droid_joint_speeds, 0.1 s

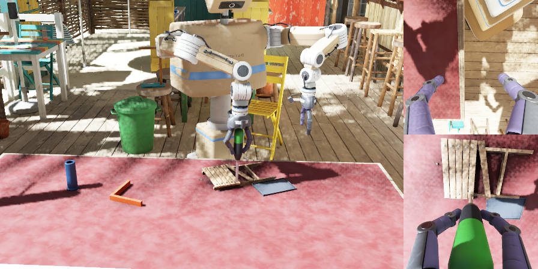R joints 101 12 -119 81 -65 14 77, 438 -172 157, 0 -1 -100, 14 99 -1, 28, tips 0 -23 145, 0 22 146. L joints 100 33 -113 114 -71 -1 143, 345 236 151, 0 0 -100, -89 45 0, 100, tips 0 58 146, 0 -58 147. Torso joints 542. Base. Camera 1710 -998 828, -82 43 -37, 46 89 0

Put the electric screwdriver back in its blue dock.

[0.06, 0.15, 0.06, 0.25, 0.01, -0.12, 0.09, 0.90, 0.000, 0.000, 0.000, 0.000, 0.000, 0.000, 0.00, 0.00, 0.00, 0.00, 0.00, 0.00, 0.01, 0.21, 0.000, 0.000, 0.000, 0.000, 0.000, 0.000, 0.000, 0.000, 0.000, 0.00]
